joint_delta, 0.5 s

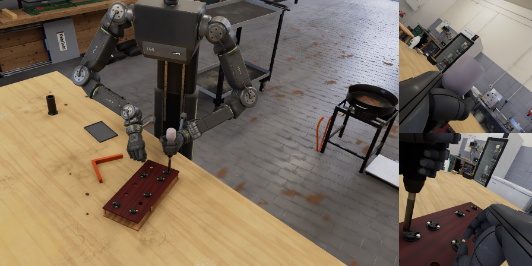R joints 30 26 -73 99 -8 -44 84, 469 36 847, 16 41 -90, 96 15 24, 2, tips 14 29 90, 15 50 92, 5 37 62, -8 34 55, -18 33 50. L joints 1 33 -43 100 -104 -30 -143, 488 90 960, 55 -83 7, -83 -55 -12, 0, tips 30 -55 86, 17 -31 59, 4 -29 58, -8 -26 55, -18 -25 53. Torso joints 817. Base. Camera 1541 431 1787, -81 -14 -57, -22 97 8

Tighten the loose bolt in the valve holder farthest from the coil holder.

Rt501500500i500500500m499500500r500500500l500500500 L519485489497500523493500t498496498i501492487m500493489r499491486l500492485 B500500500
